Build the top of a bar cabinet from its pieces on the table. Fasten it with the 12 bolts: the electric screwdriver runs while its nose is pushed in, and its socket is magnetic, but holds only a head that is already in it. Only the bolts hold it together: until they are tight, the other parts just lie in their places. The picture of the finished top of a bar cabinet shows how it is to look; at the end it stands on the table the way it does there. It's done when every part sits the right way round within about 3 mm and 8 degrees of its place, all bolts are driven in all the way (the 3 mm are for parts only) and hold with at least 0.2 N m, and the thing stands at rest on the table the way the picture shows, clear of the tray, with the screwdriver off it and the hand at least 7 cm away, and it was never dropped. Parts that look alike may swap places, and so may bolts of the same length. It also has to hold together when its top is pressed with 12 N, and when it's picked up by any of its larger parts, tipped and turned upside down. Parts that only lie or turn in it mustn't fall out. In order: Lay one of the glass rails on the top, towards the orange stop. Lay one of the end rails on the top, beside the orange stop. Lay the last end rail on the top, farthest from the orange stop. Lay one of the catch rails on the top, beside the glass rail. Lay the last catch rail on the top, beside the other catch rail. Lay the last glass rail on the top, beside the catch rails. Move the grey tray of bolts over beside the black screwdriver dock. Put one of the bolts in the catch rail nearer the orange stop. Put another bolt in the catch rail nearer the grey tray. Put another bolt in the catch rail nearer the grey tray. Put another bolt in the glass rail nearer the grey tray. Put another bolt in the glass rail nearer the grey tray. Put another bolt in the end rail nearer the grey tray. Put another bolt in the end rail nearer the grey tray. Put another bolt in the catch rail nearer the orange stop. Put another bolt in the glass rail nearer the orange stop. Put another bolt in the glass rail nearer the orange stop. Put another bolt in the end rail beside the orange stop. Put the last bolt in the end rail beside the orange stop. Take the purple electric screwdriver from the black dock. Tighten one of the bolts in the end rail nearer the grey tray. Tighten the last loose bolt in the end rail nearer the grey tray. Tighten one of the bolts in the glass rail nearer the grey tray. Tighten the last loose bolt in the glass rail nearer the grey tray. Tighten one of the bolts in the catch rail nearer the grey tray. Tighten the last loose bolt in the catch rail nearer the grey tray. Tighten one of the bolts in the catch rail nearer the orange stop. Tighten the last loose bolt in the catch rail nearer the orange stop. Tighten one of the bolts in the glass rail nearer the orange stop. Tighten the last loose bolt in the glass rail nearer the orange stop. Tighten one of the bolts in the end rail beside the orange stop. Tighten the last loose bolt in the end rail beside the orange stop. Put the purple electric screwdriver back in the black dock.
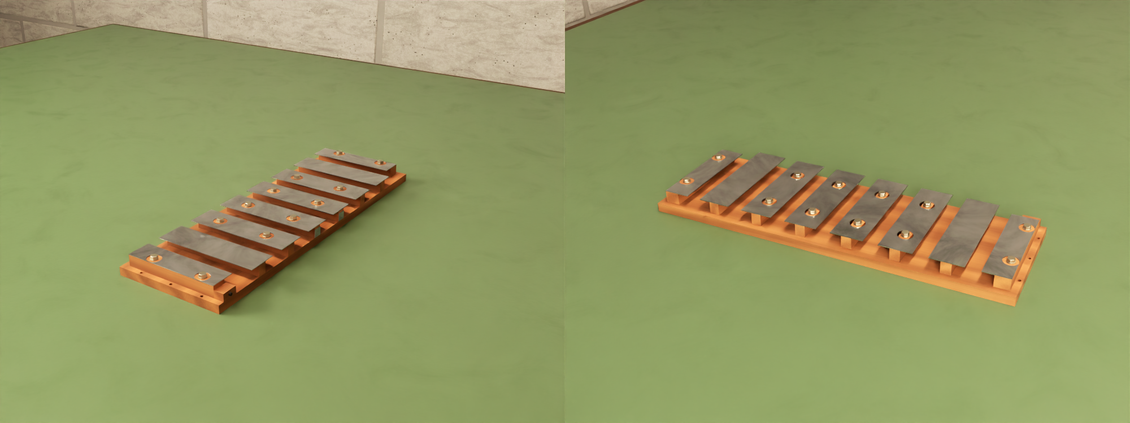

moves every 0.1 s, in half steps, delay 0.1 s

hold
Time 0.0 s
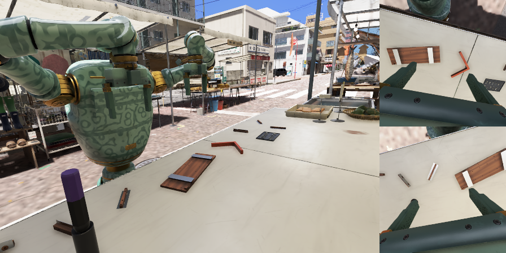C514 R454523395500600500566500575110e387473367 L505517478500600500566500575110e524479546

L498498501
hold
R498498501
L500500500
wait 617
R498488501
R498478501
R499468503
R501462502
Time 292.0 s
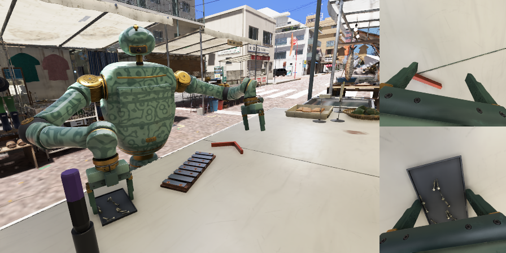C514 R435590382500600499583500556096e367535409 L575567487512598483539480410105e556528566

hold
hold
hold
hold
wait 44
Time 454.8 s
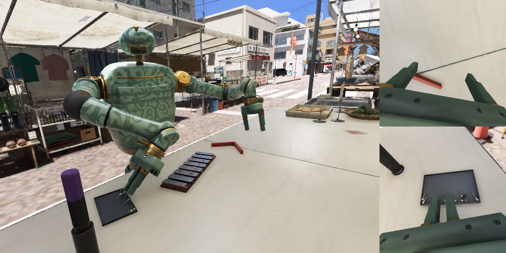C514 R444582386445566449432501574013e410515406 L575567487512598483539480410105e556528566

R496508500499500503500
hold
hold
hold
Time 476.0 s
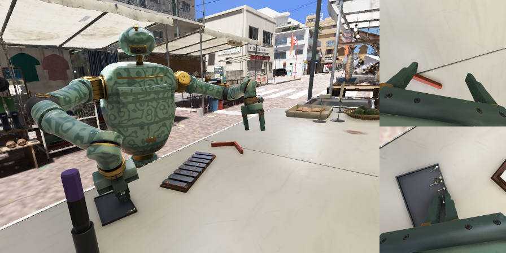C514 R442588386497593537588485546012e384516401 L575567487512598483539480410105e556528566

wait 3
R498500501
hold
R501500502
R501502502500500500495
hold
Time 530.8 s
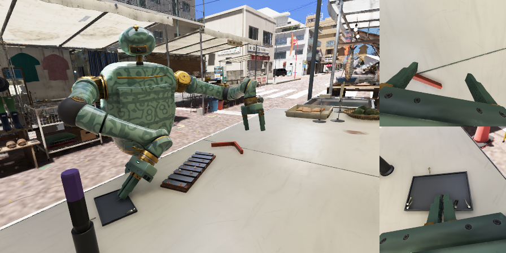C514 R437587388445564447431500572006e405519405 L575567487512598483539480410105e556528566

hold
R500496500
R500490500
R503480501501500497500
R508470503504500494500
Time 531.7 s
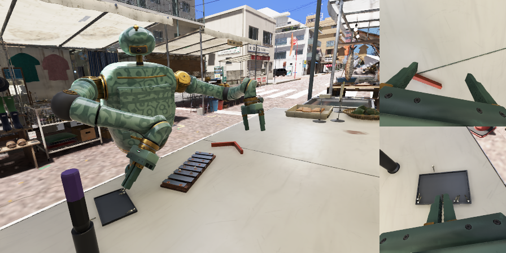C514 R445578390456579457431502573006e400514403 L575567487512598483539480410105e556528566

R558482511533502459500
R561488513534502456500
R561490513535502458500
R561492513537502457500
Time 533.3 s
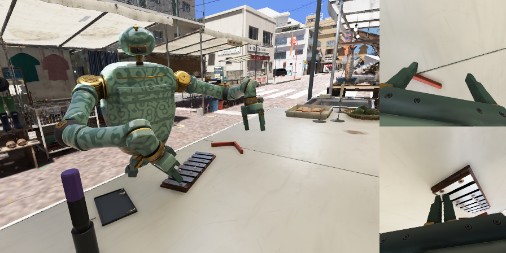C514 R485581399543584534438501578006e395538409 L575567487512598483539480410105e556528566

R498500501
hold
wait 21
R500502500500498500500
R499504498
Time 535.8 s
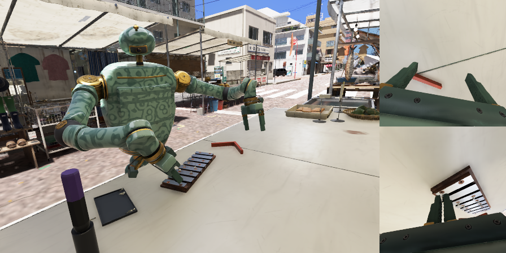C514 R485581399543584534437501578006e395538409 L575567487512598483539480410105e556528566

R500506500
R498504501
R498504501
R497504499
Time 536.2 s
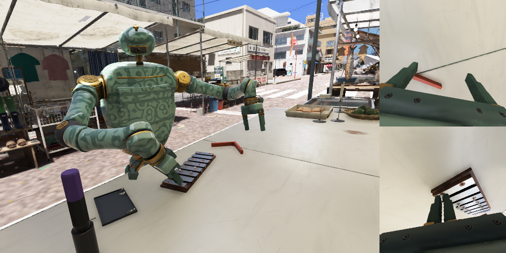C514 R485582399542584534437501578006e396539409 L575567487512598483539480410105e556528566

R500506500
R500506500
hold
hold
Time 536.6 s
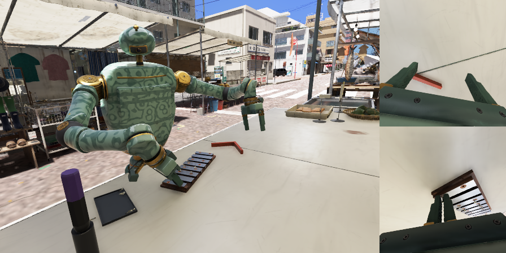C514 R485584398542584534437501578006e396539410 L575567487512598483539480410105e556528566

hold
hold
hold
hold
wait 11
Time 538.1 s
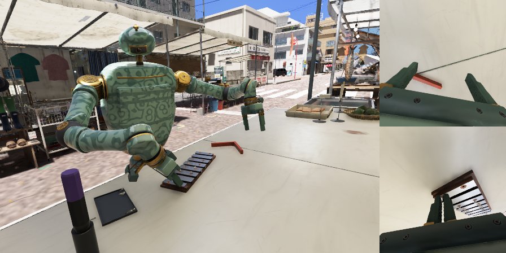C514 R485584398542584534437501578006e396539410 L575567487512598483539480410105e556528566

hold
hold
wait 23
R498498501500500500514
R498498501500500500507
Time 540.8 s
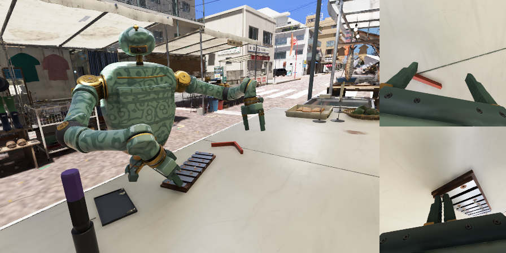C514 R485584398542584534437501578006e396539410 L575567487512598483539480410105e556528566

hold
hold
hold
R499492503
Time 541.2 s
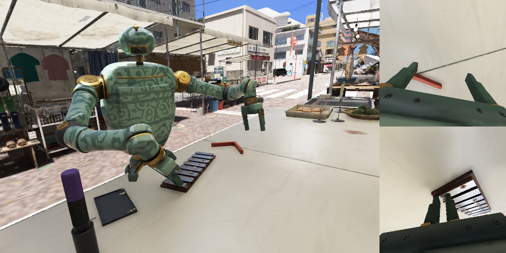C514 R484584398542584534437500578013e396539410 L575567487512598483539480410105e556528566

R496484501
R487476501497502503500
R474472499496502506504
R455474496492504512500
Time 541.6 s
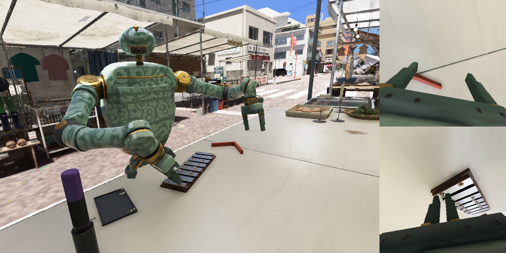C514 R482580399541585532438501578014e392537408 L575567487512598483539480410105e556528566

R439480494488508520504
R424490493486510525500
R412500494485510527503
R407510494485510527500
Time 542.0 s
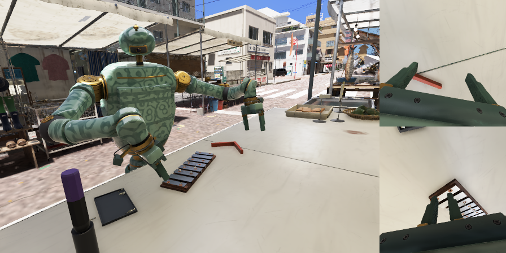C514 R468577397530593521443499582024e381531405 L575567487511598483539480410105e556528566

R409516493482510526500
R417522492484510524500
R428526492487510522500
R447526495491506516500
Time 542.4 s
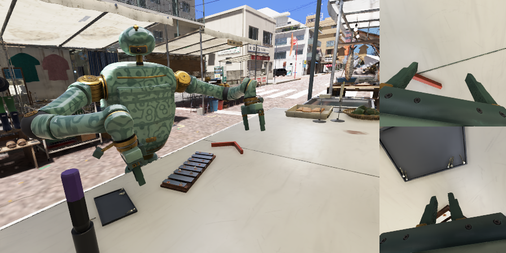C514 R449581395513599508450500587024e370528405 L575567487512598483539480410105e556528566

R467522498494504511500
R483516500496502506500
R494510500
hold
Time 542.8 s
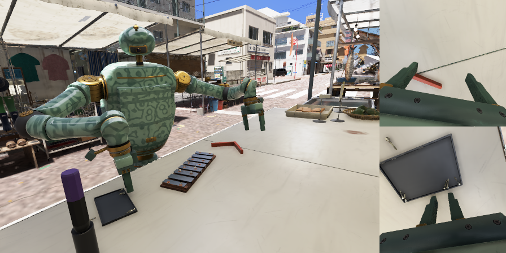C514 R443585395507600503453501588024e368529406 L575567487512598483539480410105e556528566

hold
hold
hold
hold
hold
hold
hold
hold
hold
R498500501
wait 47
R500500500500502500500
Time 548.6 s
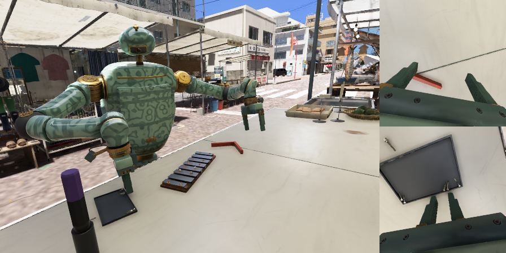C514 R443586395507600503452500588024e368529406 L575567487512598483539480410105e556528566

R499500498500514500500
R498502494500526500500
R496504495500530500500
R496504495500528500500
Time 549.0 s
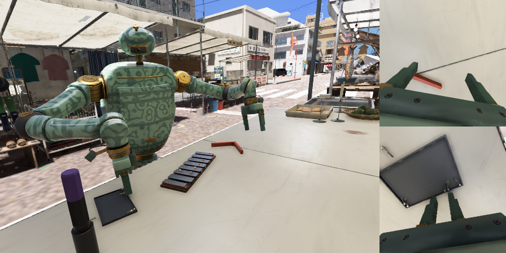C514 R442586394507600502467500595024e368529406 L575567487512598483539480410105e556528566

R499504496500522500500
R499504498500512500500
R500506500
R498506501
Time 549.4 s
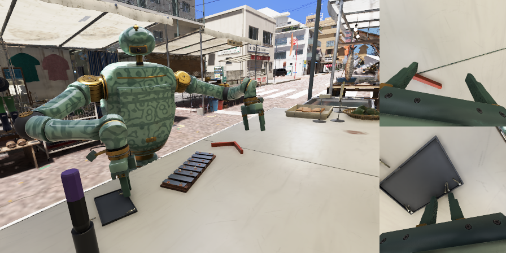C514 R442588393507600501478500597024e367529406 L575567487512598483539480410105e556528566

hold
hold
hold
R500500500
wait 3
R498498501
R496498500498502501500
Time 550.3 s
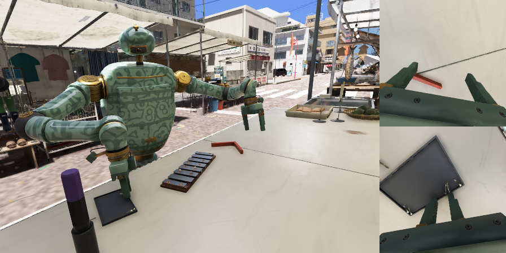C514 R442588393507600501477500597024e367530406 L575567487512598483539480410105e556528566

R492500497
R488500496500500500500
R486498497
R484500498
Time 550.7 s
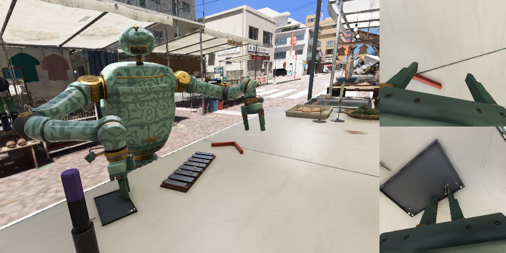C514 R440588393507600501478501598024e365529407 L575567487512598483539480410105e556528566

R486500497
R487498499
R487498499
R487500499
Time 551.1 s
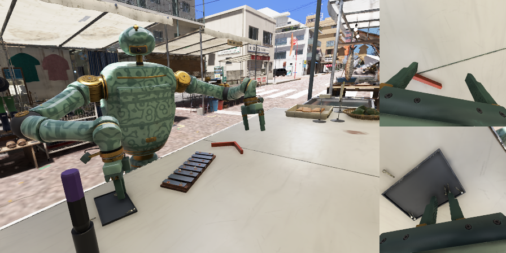C514 R437588392507600501478501598024e363529407 L575567487512598483539480410105e556528566

R491500499
R496498500
R498496501499500503500
R501492502498500505500
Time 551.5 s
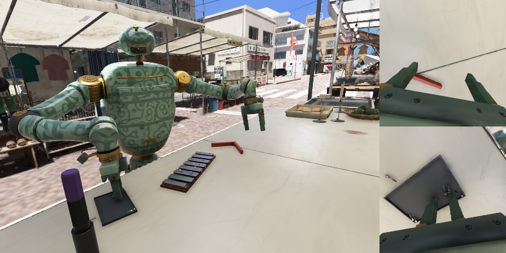C514 R435588392506600501478501598024e362528407 L575567487512598483539480410105e556528566

R498490505497500514495
R492492507494500528500
R489496511491500538495
R489496511491500542500
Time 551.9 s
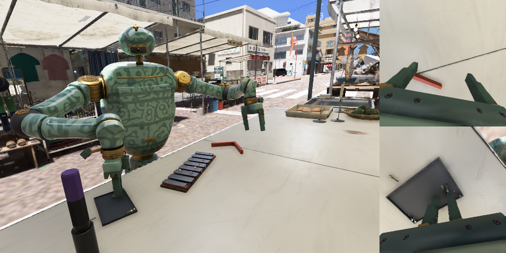C514 R435587393495600498478501598019e367527406 L575567487512598483539480410105e556528566

R488496509491500542500
R488496507489500543500
R489496504489500543500
R490496502491500542500
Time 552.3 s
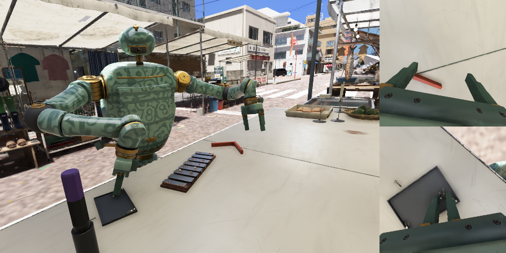C514 R432586395460591490478501597015e385521402 L575567487512598483539480410105e556528566

R491496499491500542503
R493496498489500543500
R496496500489500539500e582474513
R496496501492500529494
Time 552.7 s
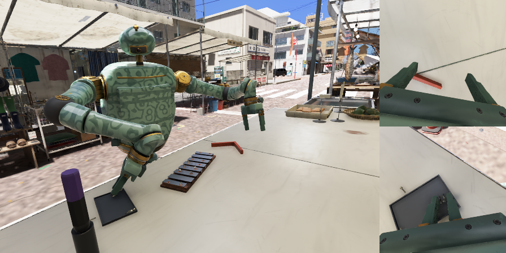C514 R430586395433573484477501597018e403516404 L575567487512598483539480410105e556528566

R498496501496500517500
R498498501498500507500
hold
hold
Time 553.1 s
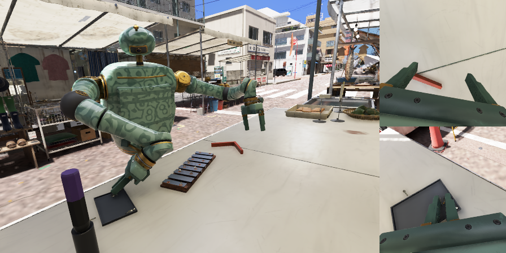C514 R430585395425564482478501597012e408515405 L575567487512598483539480410105e556528566

hold
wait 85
R500498500
R500496500501500497500
R501492502502500495505
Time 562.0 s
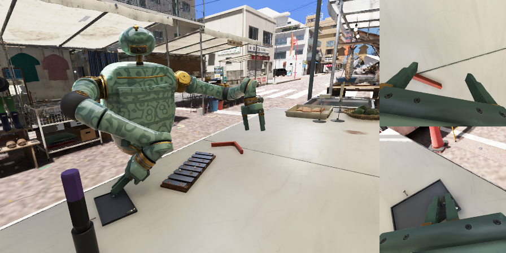C514 R430585394426565482478501597012e407514405 L575567487512598483539480410105e556528566

R501486504506498487500
R504482505508498477509
R503482507511498468500
R504484511514498458510
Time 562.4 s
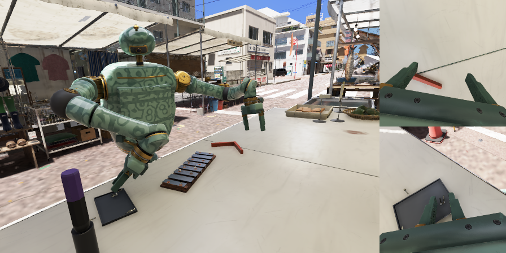C514 R431582395438577485476499597027e398512402 L575567487511598483539480410105e556528566

R504488511516496453500
R506492510515496451503
R508500510514496449500
R508506510513496450500
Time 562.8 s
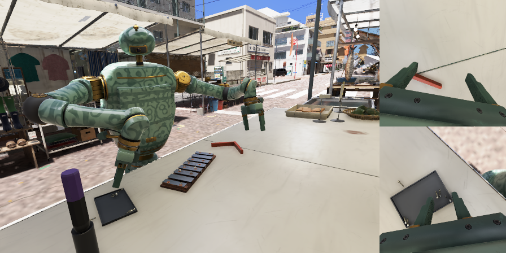C514 R433580398471596494472498596040e377517402 L575567487511598483539480410105e556528566

R508510510512496454500
R506514509510496460500
R505518507507498469500
R502518506506498478500
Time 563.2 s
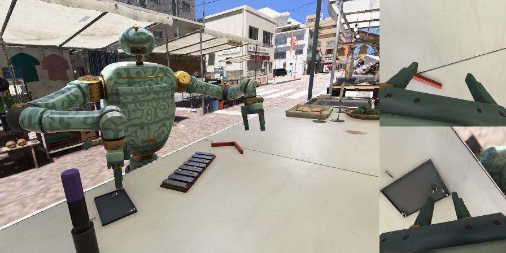C514 R434582399499600500469500595040e364522405 L575567487511598483539480410105e556528566

R500516504504498488500
R499512503
hold
hold
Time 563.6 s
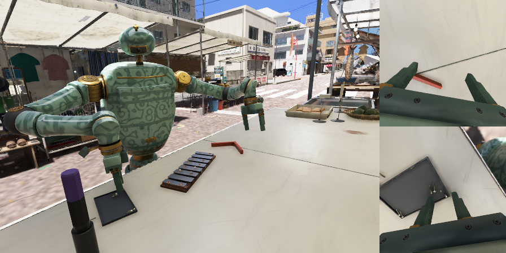C514 R434586400506600502468500595040e359525407 L575567487512598483539480410105e556528566

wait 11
R499500503
R499504503
R498508501500498500500
R500508500
R500506500
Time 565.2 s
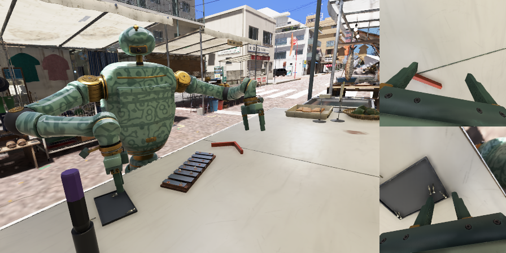C514 R434587400506600502468500595040e359526408 L575567487512598483539480410105e556528566

R500506500
R500506500
hold
hold
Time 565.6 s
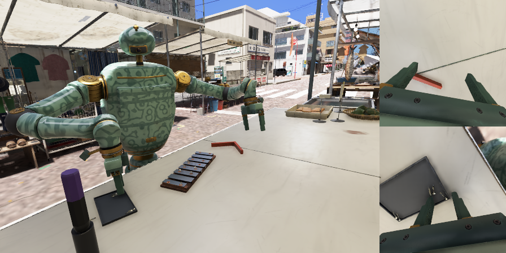C514 R434588400506600502468500595040e359526408 L575567487512598483539480410105e556528566

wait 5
R496498501499498498500
R492500501499494498500
R489500500500490500500
R488500496500486500500
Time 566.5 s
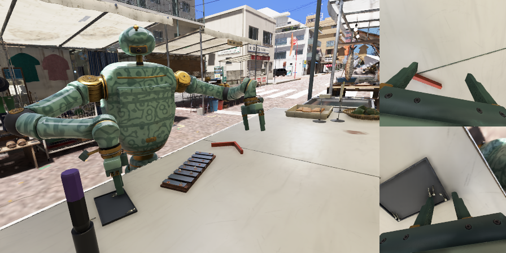C514 R433588400507600502466501594040e358526408 L575567487512598483539480410105e556528566

R486498497500484500500
R486498497500484500500
R486500497500482500500
R487500494500482500500
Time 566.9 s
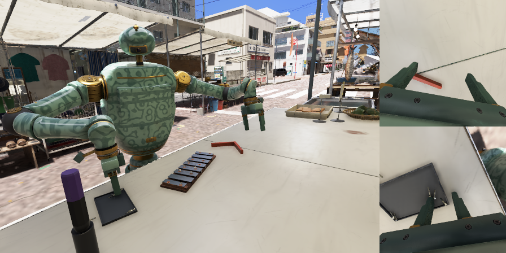C514 R430588399507600503453501588040e355526409 L575567487512598483539480410105e556528566

R486500492500484500500
R486500492500484500500
R487498494500482500500
R487498494500482500500
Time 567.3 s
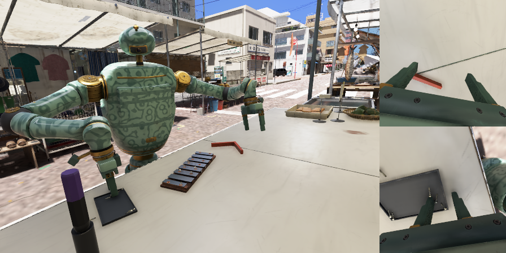C514 R428589398506600504443500582040e354526410 L575567487512598483539480410105e556528566

R490498495500488500500
R493498498500492500500
R498496501498494501500
R503492501497498503491
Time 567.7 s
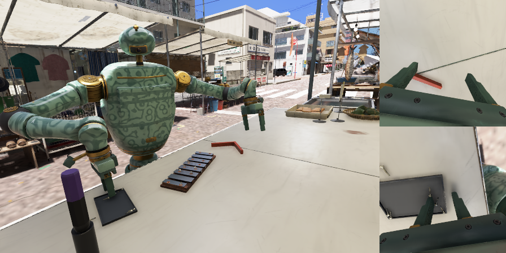C514 R425588397506600505435500576040e352525410 L575567487512598483539480410105e556528566

R503492497489500511500
R502494488481500523483
R503496481475500529500
R505496479472500533492
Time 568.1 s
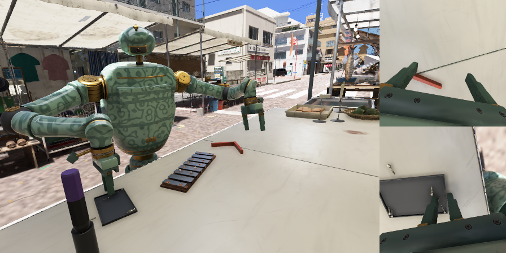C514 R426587396497600497434500575021e357525408 L575567487512598483539480410105e556528566

R505496481470500533500
R502496482470500533500
R499496487470500533500
R497496493469500536500
